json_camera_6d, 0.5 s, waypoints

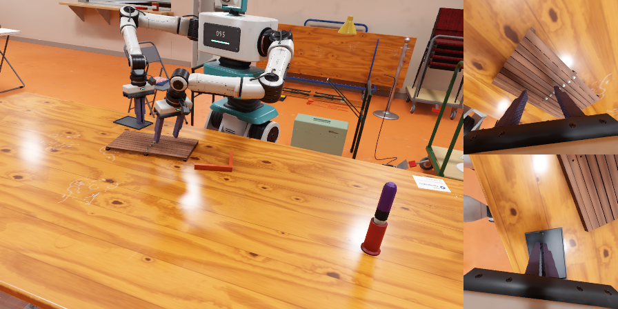R -408 -151 1501, -7 90 44, -69 27 -67, 6. L -251 -70 1285, -31 69 66, -76 24 -60, 71. Base. Camera 570, 7 -89 -44
{"right": {"position": [-0.408, -0.151, 1.501], "rotation": [0.724, 0.348, -0.596, -0.686, 0.274, -0.674], "gripper": 0.006}, "left": {"position": [-0.251, -0.070, 1.285], "rotation": [0.573, 0.684, -0.452, -0.761, 0.238, -0.604], "gripper": 0.071}, "base": [0.000, 0.000, 0.000]}

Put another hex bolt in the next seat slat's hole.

{"right": {"position": [-0.410, -0.173, 1.493], "rotation": [0.722, 0.372, -0.583, -0.686, 0.282, -0.670], "gripper": 0.010}, "left": {"position": [-0.251, -0.070, 1.285], "rotation": [0.573, 0.683, -0.453, -0.761, 0.238, -0.604], "gripper": 0.071}, "base": [0.000, 0.000, 0.000]}
